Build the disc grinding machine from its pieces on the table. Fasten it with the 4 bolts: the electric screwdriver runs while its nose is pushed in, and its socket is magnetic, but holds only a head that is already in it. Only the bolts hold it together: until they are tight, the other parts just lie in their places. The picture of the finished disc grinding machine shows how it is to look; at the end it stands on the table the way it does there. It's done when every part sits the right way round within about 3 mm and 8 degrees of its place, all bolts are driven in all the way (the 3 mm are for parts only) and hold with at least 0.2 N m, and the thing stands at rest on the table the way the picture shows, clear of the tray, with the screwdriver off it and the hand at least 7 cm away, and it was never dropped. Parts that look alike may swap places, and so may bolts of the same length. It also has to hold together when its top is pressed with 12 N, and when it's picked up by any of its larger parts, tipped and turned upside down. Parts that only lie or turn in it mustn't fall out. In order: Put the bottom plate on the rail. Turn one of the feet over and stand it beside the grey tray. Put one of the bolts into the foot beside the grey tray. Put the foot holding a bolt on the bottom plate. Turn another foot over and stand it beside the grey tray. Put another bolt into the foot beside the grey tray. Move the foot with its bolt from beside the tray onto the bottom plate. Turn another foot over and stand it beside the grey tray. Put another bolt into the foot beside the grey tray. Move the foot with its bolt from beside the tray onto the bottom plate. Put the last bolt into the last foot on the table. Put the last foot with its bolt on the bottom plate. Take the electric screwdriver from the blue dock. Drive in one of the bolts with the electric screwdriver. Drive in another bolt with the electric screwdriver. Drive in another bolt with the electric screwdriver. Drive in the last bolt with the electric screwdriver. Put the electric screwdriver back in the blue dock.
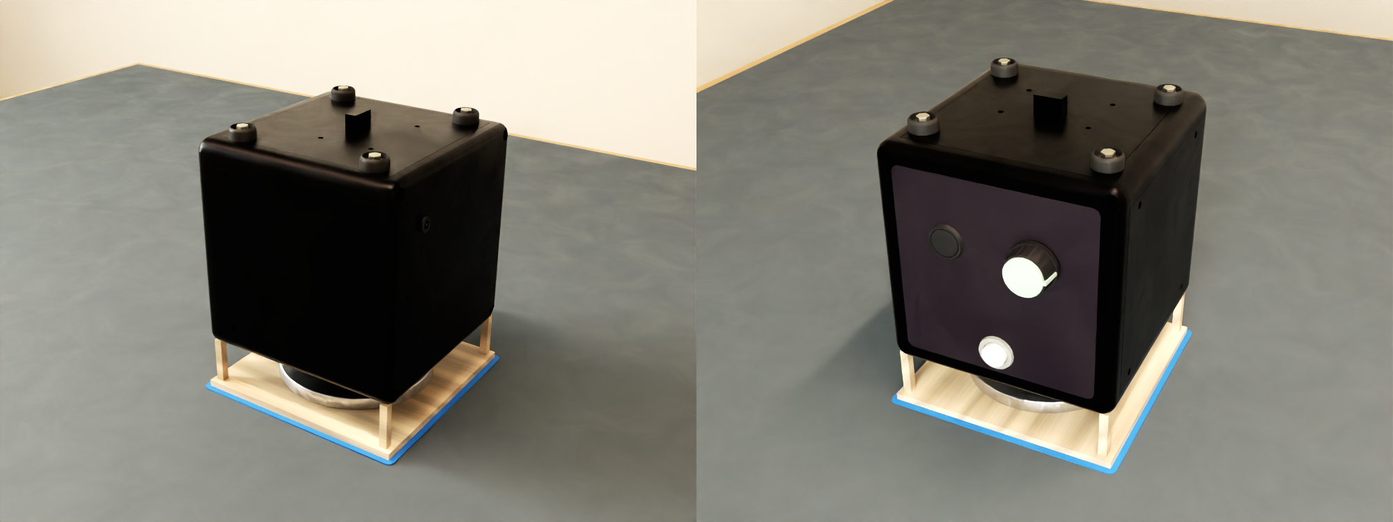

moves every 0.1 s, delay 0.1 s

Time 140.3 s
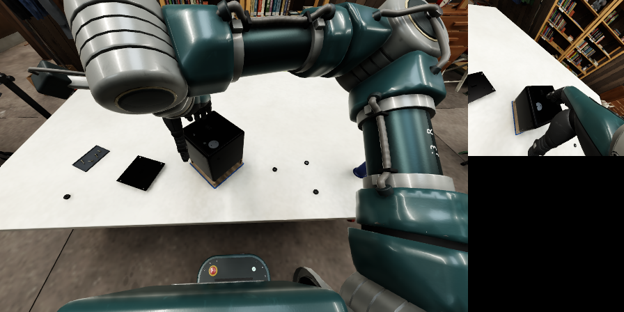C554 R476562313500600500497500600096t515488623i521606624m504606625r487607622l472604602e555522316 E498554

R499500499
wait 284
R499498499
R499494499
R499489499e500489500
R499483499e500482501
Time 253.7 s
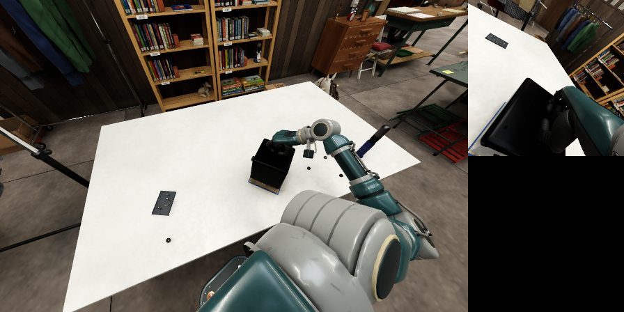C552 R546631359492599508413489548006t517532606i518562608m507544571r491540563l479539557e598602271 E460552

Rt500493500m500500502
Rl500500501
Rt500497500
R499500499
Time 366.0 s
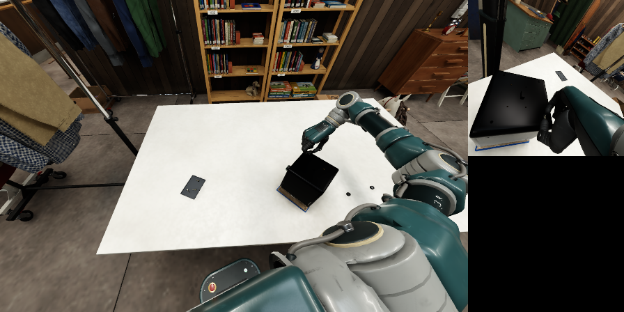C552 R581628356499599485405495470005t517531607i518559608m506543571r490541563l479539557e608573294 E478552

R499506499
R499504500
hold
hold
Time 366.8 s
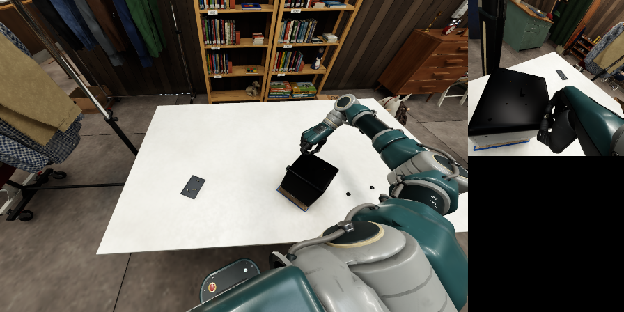C552 R581631356499599485405495470005t518531607i518559608m506543571r490541563l479539557e606575295 E478552

hold
hold
hold
hold
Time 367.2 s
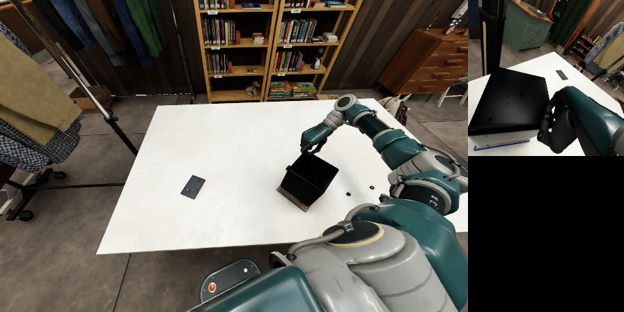C552 R581631356499599485405495470005t517531606i518559609m506543571r490541563l479539557e607575294 E478552

hold
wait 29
Ri500499500
Rt500499500i500501500
Rt500498500i500502500
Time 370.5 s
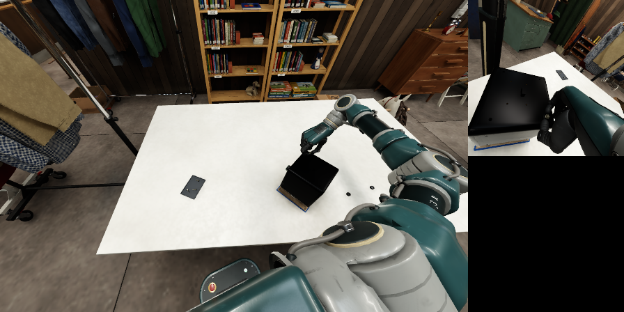C552 R581631356499599485405495470005t517531606i518559609m506543571r490541563l479539557e607575294 E478552

Rt500497500
Rt500497500i500503500
Rt500495500i499507499m500500502r500500501l500500501
Rt500498500r500500502l500500502
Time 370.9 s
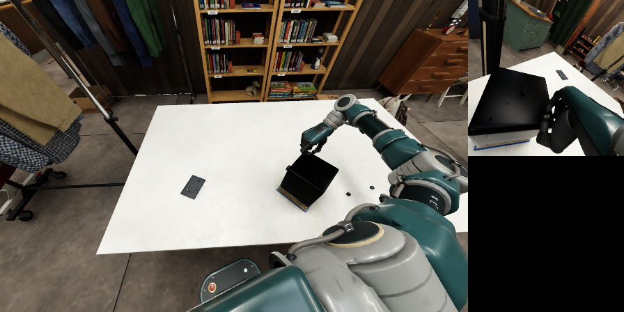C552 R581631356499599485405495470010t517528606i518562609m506543571r490541563l479539557e607575294 E478552

Rm500500503
Rr500500502
Rl500500501
Rr500499501
R499498498
R499494498
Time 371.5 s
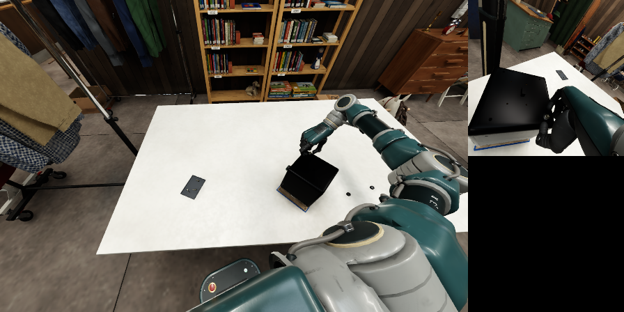C552 R581631356499599485405495470014t517526606i517568608m506543574r490541565l479539559e607575294 E478552

R500489498
R500487498
R499487498
R499490498
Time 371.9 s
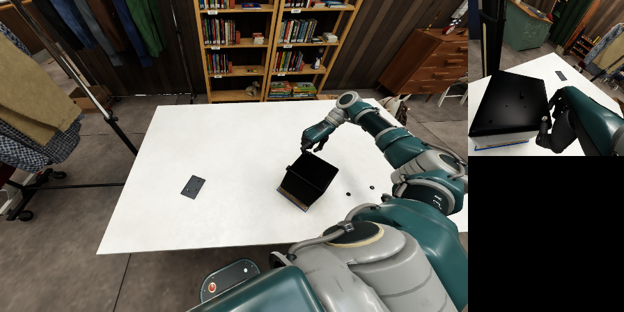C552 R581627356499599485405495470014t517526606i517568608m506543574r490540566l479539560e607573294 E478552

R500494499
hold
hold
hold
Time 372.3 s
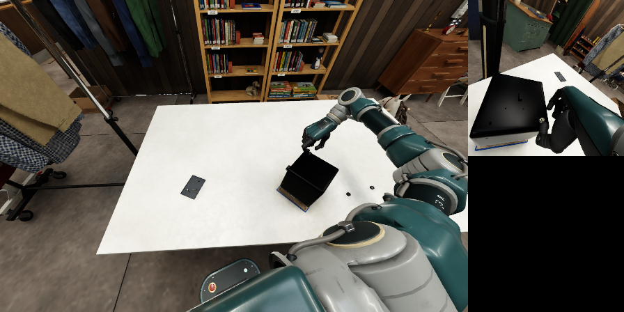C552 R581625356499599485405495470014t517526606i517568608m506543574r490540566l479539560e608572294 E478552

hold
R499499498
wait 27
E492500
E469500
E436500
E404500
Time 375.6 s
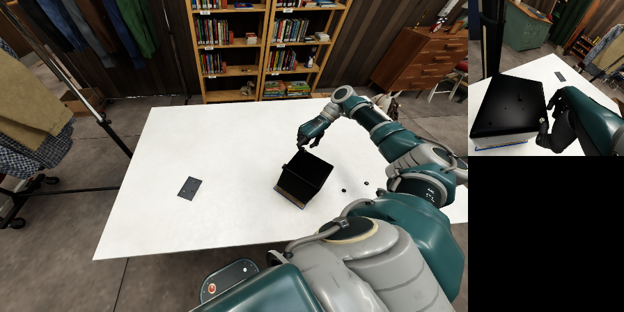C552 R573625361500599485407495464014t517526606i517568608m506543574r490540566l479539560e604572301 E474552

E383500
E380500
E395500
E427500
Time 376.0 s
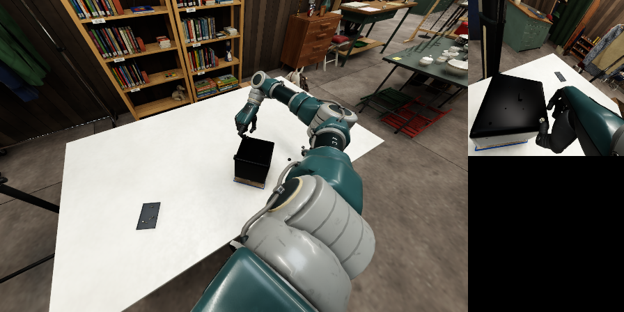C552 R508625380507599487433495426014t517526606i517568608m506543574r490540566l479539560e562572340 E447552

hold
hold
hold
hold
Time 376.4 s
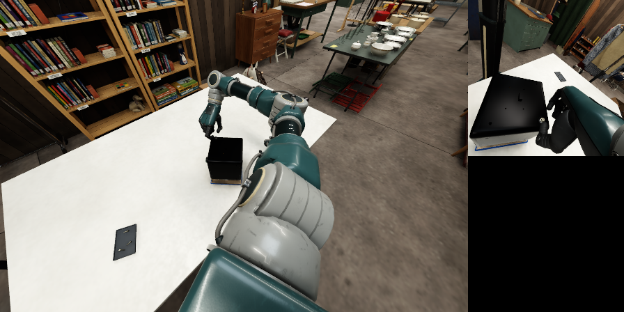C552 R480625379509599488449495414014t517526606i517568608m506543574r490540566l479539559e541572350 E436552

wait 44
Re498505499
Re496513497
Re494520495
Re493524494
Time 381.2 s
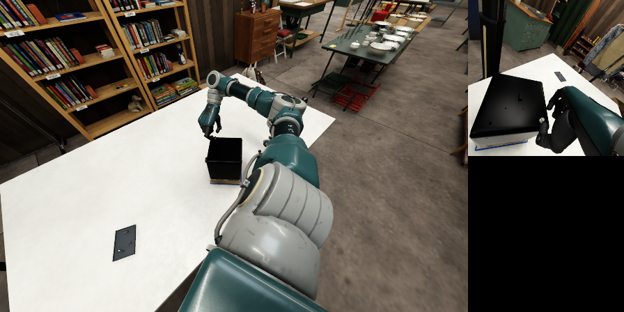C552 R480625379509599488449495414014t517526606i517568608m506543574r490540566l479539560e540574349 E436552

Re491524494
Re489524494
Re488523494
Re489518495
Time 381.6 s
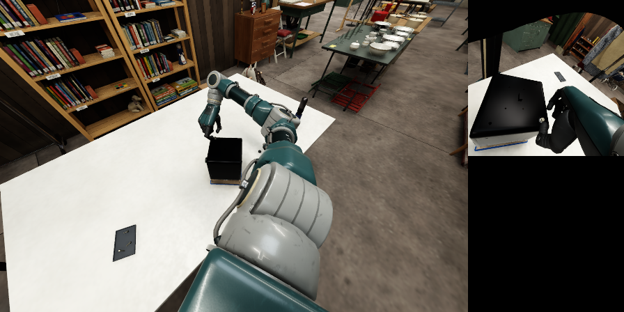C552 R480625379509599488449494414014t517526606i517568608m506543574r490540566l479539560e537584347 E436552

hold
hold
R501499498
hold
hold
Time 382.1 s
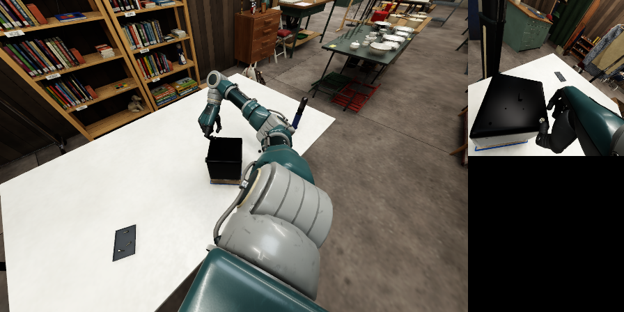C552 R480625379509599488449495414014t517526606i517568608m506543574r490540566l479539560e535588345 E436552

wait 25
Rt500499500i500501500
R507497502501500500500t500498500
R516495507503501501500i500501500e514485503
R527495516504504502500i500501500e526472504
R536497523505507503500e530463504
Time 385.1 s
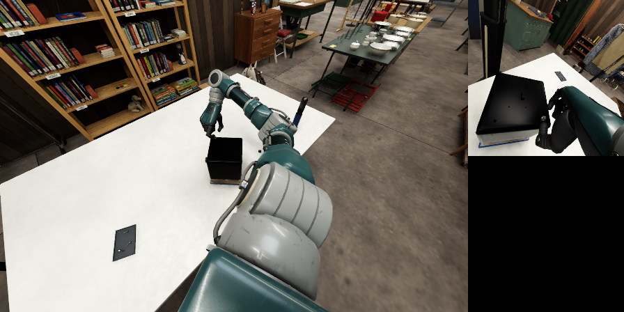C552 R483624380509599490448496414016t517525606i517569608m506543574r490540566l479539560e538586346 E436552

R537503530506511505500e525471501
R534508533506515506500
R529514531506517506500
R525517529506517506500
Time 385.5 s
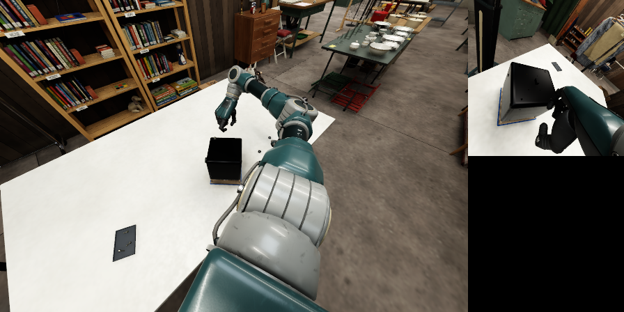C552 R496626393502600496436498423017t517524606i517570608m506543574r490540566l479539560e548575346 E436552

R522522524507517507500
R520525519508516508500
R520529509510514509500
R521530500512512509500
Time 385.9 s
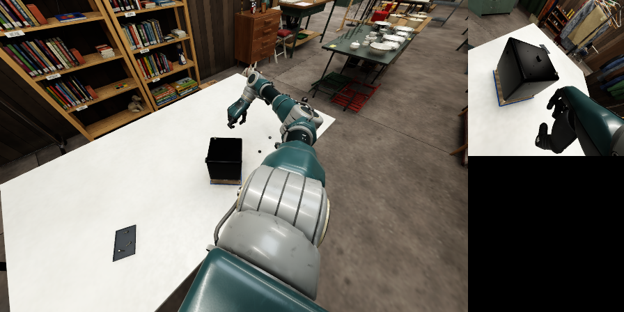C552 R506635405491599507419497441017t517524606i517570608m506543574r490540566l479539560e552580343 E436552

R525529493514511509500
R526527491515510509500
R527527490515510509500
R526527489516510508500
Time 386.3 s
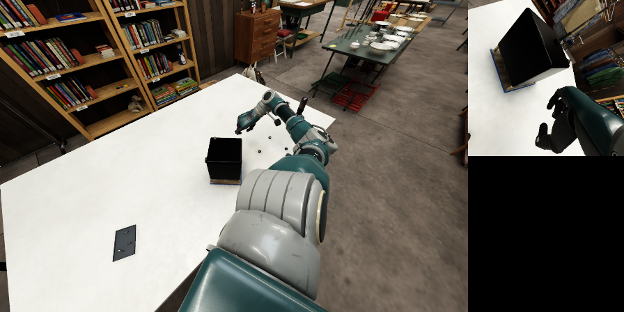C552 R515647405481594527411495455017t517524606i517570608m506543574r490540566l479539560e564592328 E436552

R526527489516509507500
R526526489517509507500
R525527489517509506500
R524527488517509505500
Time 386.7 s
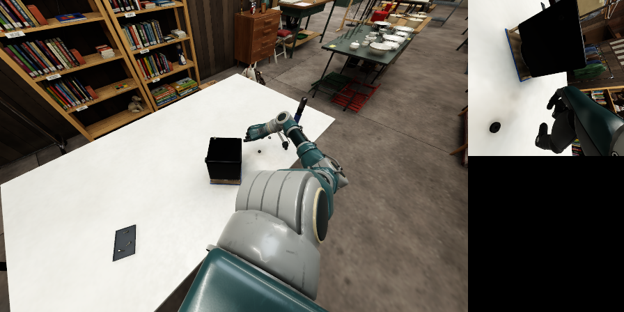C552 R526658403476582551406494466017t517524606i517570608m506543574r490540566l479539560e570606309 E436552

R521526490516508505500
R519525491514508504500
R513520494511507503500
R507514496507504502500
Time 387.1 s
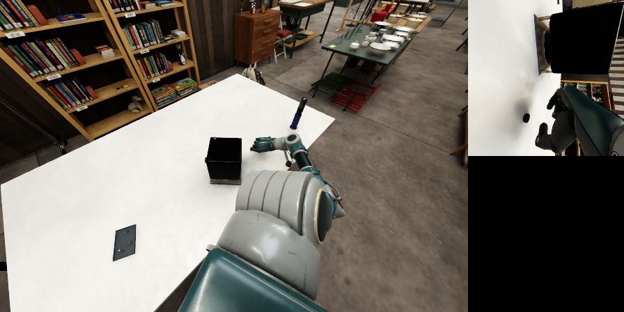C552 R536668400478567571403494477017t517524606i517570608m506543574r490540566l479539560e567617294 E436552

R502507499504502501500
R500503499
R499500499
hold
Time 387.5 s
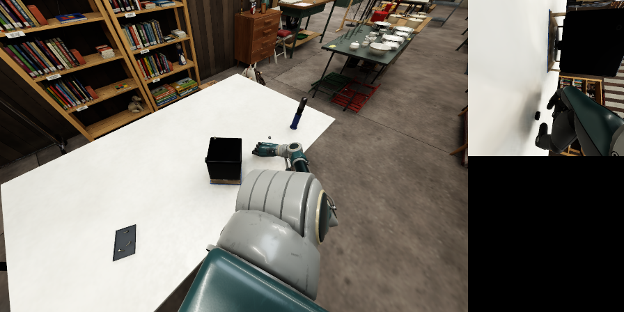C552 R538672399480561577402493480017t517524606i517570608m506543574r490540566l479539560e563620291 E436552

hold
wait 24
R499500500
R499504500
R498508501
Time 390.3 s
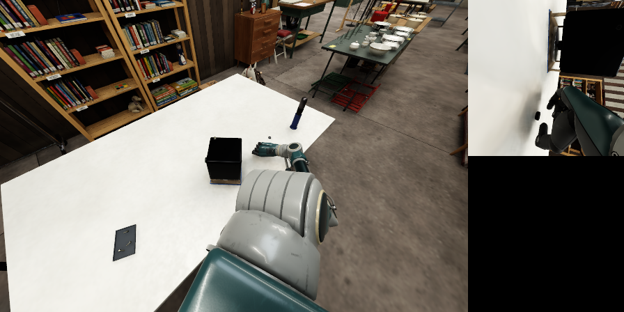C552 R538673399480561577402493480017t517524606i517570608m506543574r490540566l479539560e563620291 E436552

R498509501
R498507500
R499505499
R499504499
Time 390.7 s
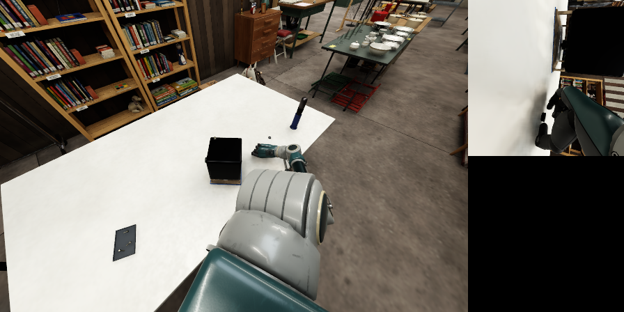C552 R538676399480561577402493480017t517524606i517570608m506543574r490540566l479539560e562621293 E436552

hold
hold
Rt501502501i500497500
Rt501504501i500495500
hold
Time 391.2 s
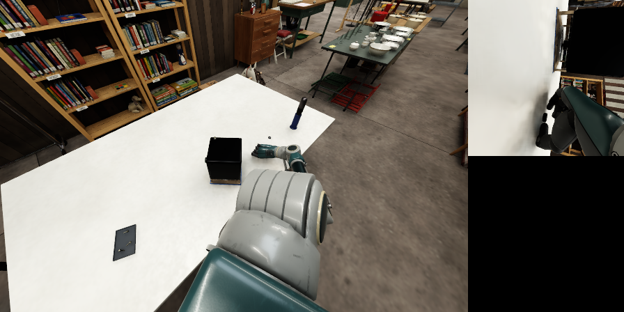C552 R538677400480561577402493480016t516525606i517568608m506543574r490540566l479539560e561621293 E436552

Rt502504500i501495500
Ri501495500
Ri501495500
Rt501503500i500495500
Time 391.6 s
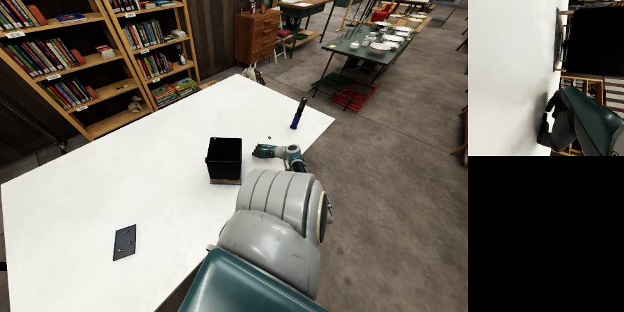C552 R538677400480561577402493480009t516529606i518562608m506543574r490540566l479539560e561621293 E436552

Rt501503500i500495500
Rt501504500i500495500
Rt501500500i500499499
Rt501501499i500498498m500500499r500500499l500500499
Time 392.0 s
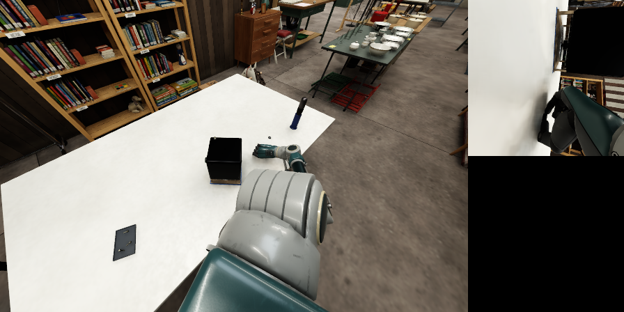C552 R538677400480561577402493480005t516530607i518559609m506543574r490540566l479539560e561621293 E436552

Rm500500498r500501498l500500498
Rm500500497
Rr500501498l500500498
R499500499m500500498
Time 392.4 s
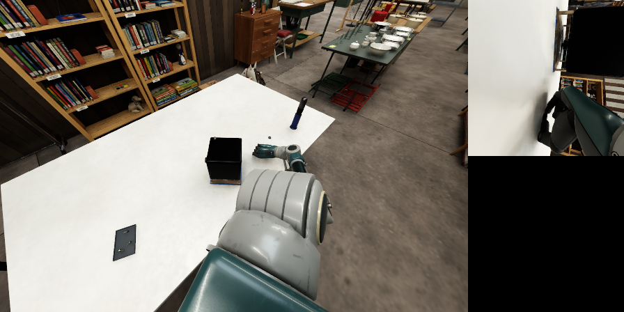C552 R538677400480561577402493480005t516531606i518559608m506543572r490541564l478539558e561621293 E436552

R499496499
R499491499r500500499
R499487499
R500487499
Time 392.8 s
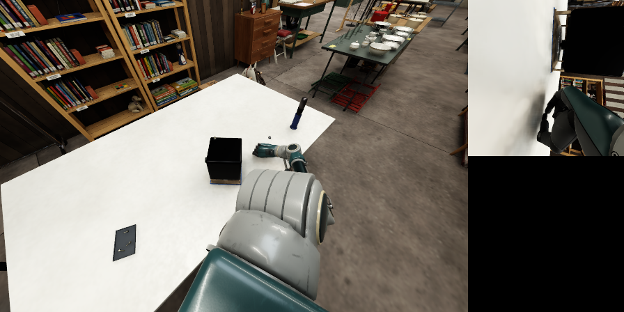C552 R538675399480561577402493480005t517530606i518559608m506543570r490541563l478539557e562621293 E436552

R500492499
hold
hold
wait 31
R494497501499500500500
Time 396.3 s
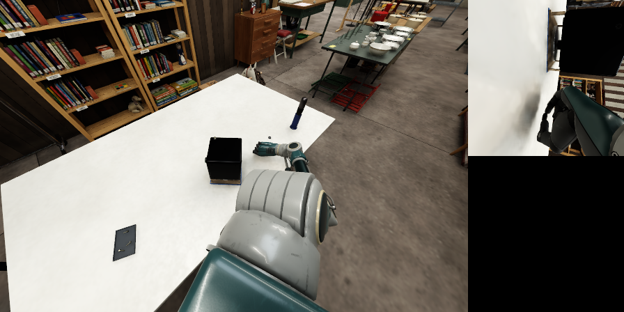C552 R538672399480561577402493480005t517530606i518559608m506543570r490541562l478539557e563620292 E436552

R487493504497499499500
R476487508495497499500
R467483511493495499500e503489524
R461480514492494499500
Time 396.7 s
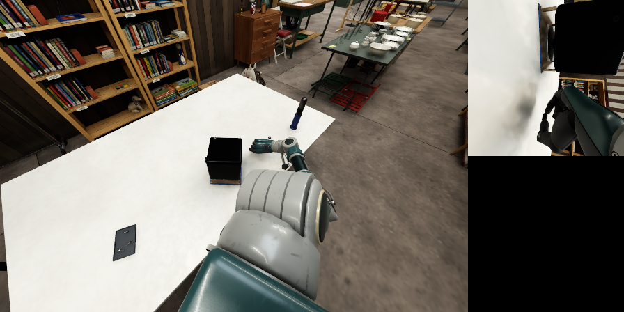C552 R531669402479565573403493478005t517530606i518559608m506543570r490541562l478539557e564619294 E436552

R461480514491494499500
R459478513491494499500
R459478512491494499500
R458478510491494499500
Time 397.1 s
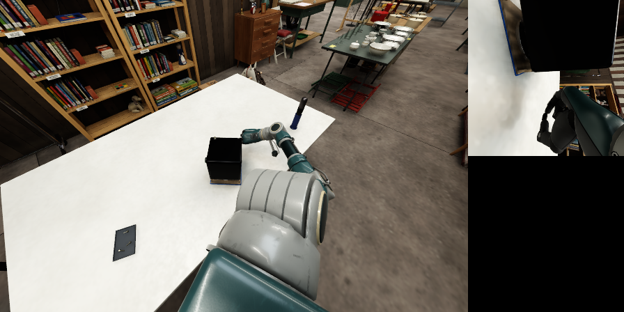C552 R514661407474574562405491470005t517530606i518559608m506543570r490541562l478539557e563614307 E436552

R458479509491494498500
R458480506491495497500
R457480503491496497500
R457480499491496497500e484483529
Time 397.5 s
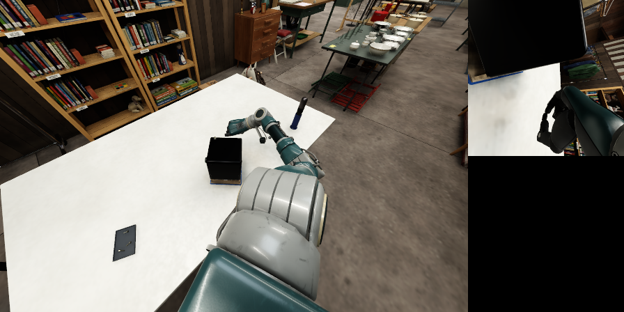C552 R496653410472583549407490464005t517530606i518559608m506543570r490541562l478539557e558608320 E436552

R456480496491497496500
R457482492491497496500
R457483488492498496500
R459484484492499495500
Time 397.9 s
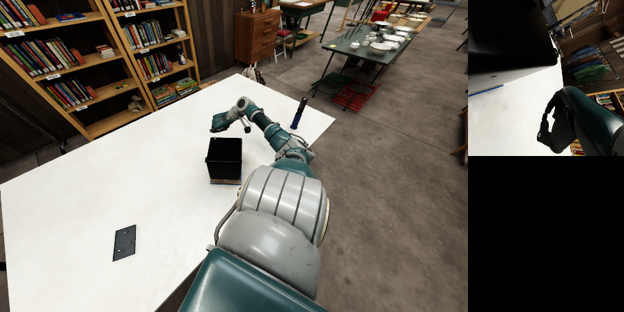C552 R478645408476590536408490462005t517530606i518559608m506543570r490541562l478539557e551601331 E436552

R460485480492500494500
R461487476493501494500
R462490472493501495500
R464493471492501495500
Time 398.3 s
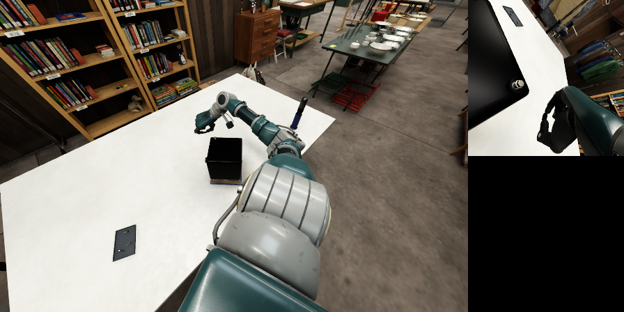C552 R461640400484595526407495463005t517530606i518559608m506543570r490541562l478539557e544597337 E436552

R464495470492500495500
R464497469491499495500
R464499468491498495500
R465502468491497494500
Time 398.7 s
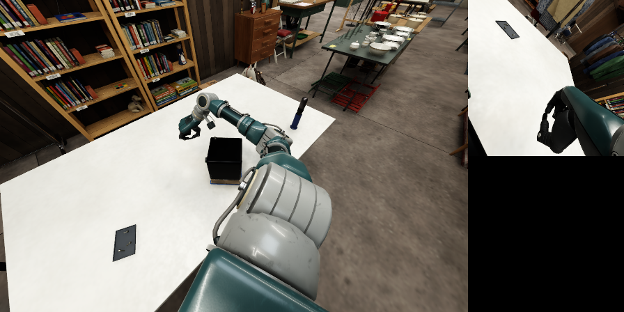C552 R446639387492599514407498463005t517530606i518559608m506543570r490541562l478539557e535598340 E436552

R466505467491496494500
R467507466490496495500
R468509466490495495500
R470511465490494494500
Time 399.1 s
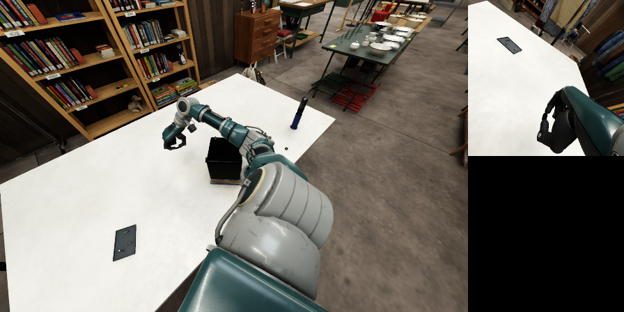C552 R432642373500600499409500458005t517530606i518559608m506543570r490541562l478539557e521600341 E436552

R472513465490493494500
R475515464490494495500
R477516462490495495500
R480516461490496494500
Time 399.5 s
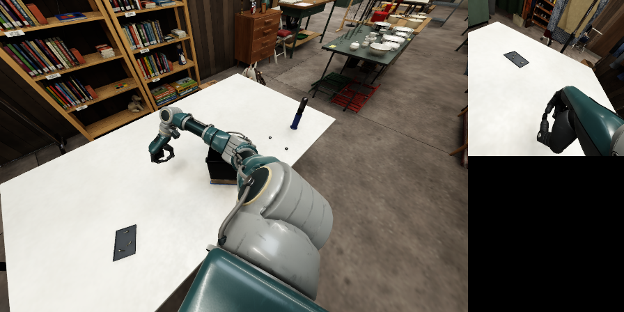C552 R421648358509598485413501450005t517530606i518559608m506543570r490541562l478539557e506603338 E436552

R483517460490497494500
R487518459490498495500
R490519458490499495500
R494519457490500495500
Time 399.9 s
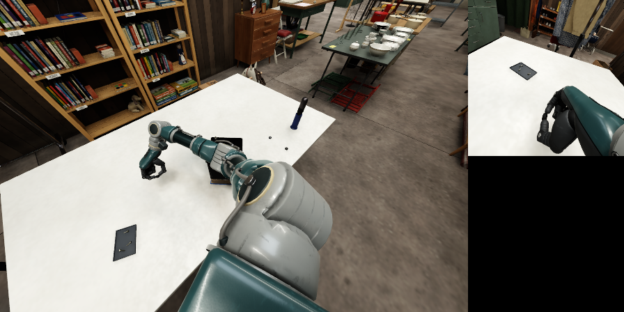C552 R415654343518595473416500446005t517530606i518559608m506543570r490541562l478539557e496607332 E436552

R497519457490500496500
R500519457490501497500
R502519457490502497500
R502519457490502496500
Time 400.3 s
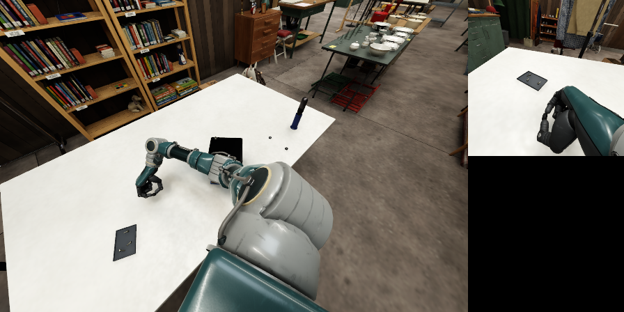C552 R413664322524587457415497447005t517530606i518559608m506543570r490541562l478539557e493613325 E436552

R502519457490502496500
R502518460490502497500
R501517465492501497500
R501514474494501498500
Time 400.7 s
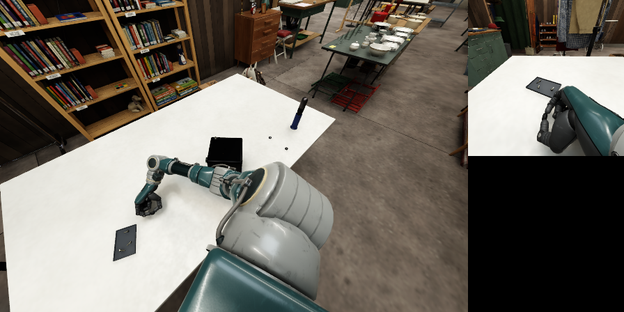C552 R414671305527579444414494450005t517530606i518559608m506543570r490541562l478539557e494620317 E436552

R501511482495500499500
R502508490497500499500
R501506495
R501504498
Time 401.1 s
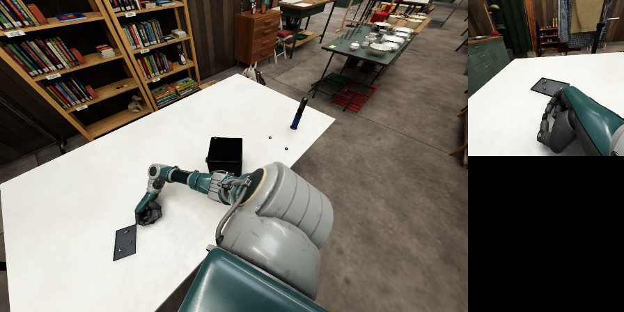C552 R414676298529574440413493450005t517530606i518559608m506543570r490541562l478539557e493622313 E436552

hold
Ri500499500
Rt500499500i500501500
hold
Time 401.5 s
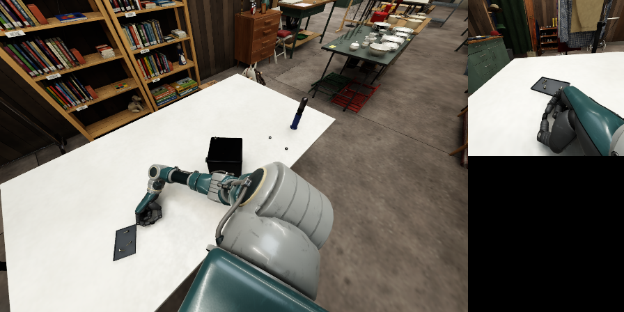C552 R414676298528575440413493450005t517531606i518559608m506543570r490541562l478539557e492622313 E436552

Rt500497500i500502500
Rt500497500i500503500
Rt499496500i499505500
Rt500496500i499508500m500500502r500500502l500500502
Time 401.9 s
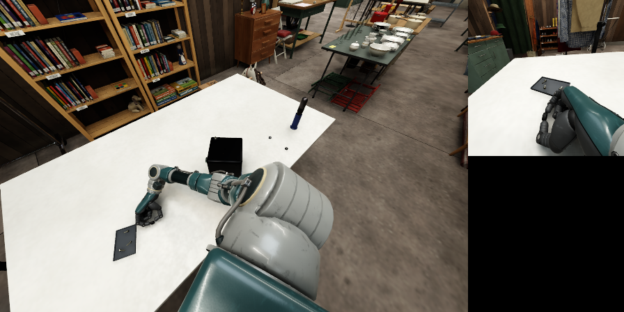C552 R414676298528575440413493450009t517528606i518561608m506543570r490541562l479539557e493622313 E436552

Rt500498500m500500503
Rm500500503l500500503
Rr500500502l500500503
Rm500500501l500500503
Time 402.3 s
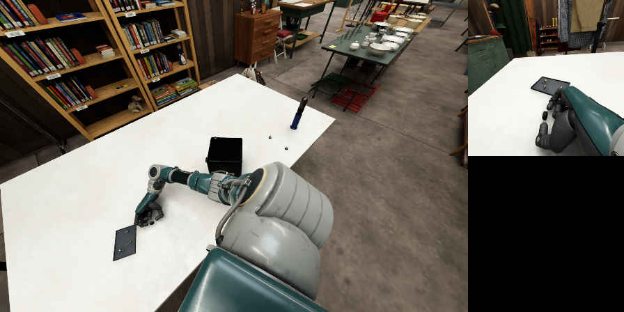C552 R414676298528575440413493451016t517525606i517569608m506543573r490541564l479539559e493622313 E436552

Rr500499501
Rr500499501
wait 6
Rl500501500
hold
hold
Rl499500500
hold
hold
hold
hold
hold
R500500498501500500500
R500499497505500503500
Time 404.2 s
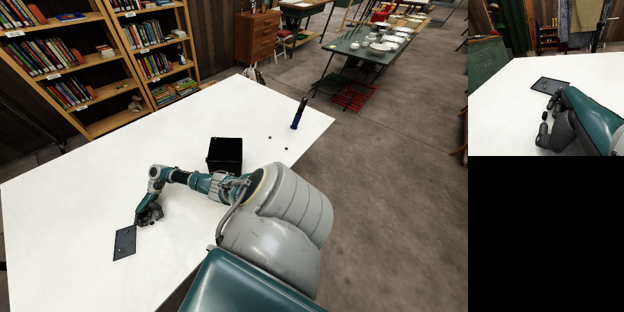C552 R414676299528575440413493451016t517525606i517569608m506543574r491540566l479539560e493622313 E436552

R500499497509501506500
R500498497513501507500
R500497497516501508500
R500497496517501509500e523503504
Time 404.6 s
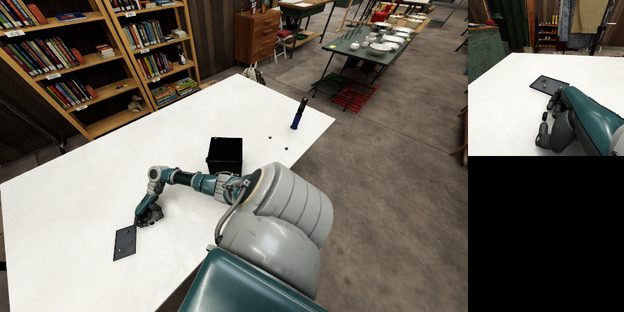C552 R414677298522583450413493451016t517525606i517569608m506543574r490540566l478539560e499624313 E436552

R500498496516501510500
R501499498516501510500
R501499498516502509500
R501499497516502509500
